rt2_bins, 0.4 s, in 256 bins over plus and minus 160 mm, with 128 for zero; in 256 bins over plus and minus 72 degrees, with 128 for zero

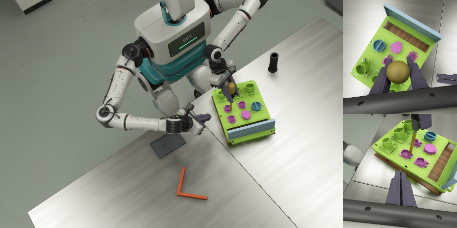R 428 -124 97, -12 72 -68, 99 10 -7, 2. L 454 7 169, 36 11 -93, 28 -96 0, 35. Base. Camera 1211 -631 1663, -49 21 -85, 58 80 -14

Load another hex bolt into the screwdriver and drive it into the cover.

0 128 128 128 128 128 128 255 128 128 133 128 128 129 208 128 128 128
